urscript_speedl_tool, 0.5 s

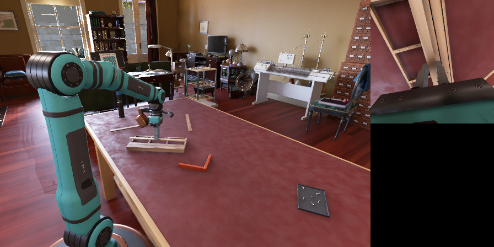R -156 520 1060, -1 99 -14, -11 -14 -98, 20. Base. Camera 578, 0 38 92, 100 0 0

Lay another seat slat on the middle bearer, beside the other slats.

speedl(in_tool([-0.003, -0.007, 0.024, 0.00, 0.00, 0.00]), a=5)
rq_move(213)
set_base([0.000, 0.000, 0.000])
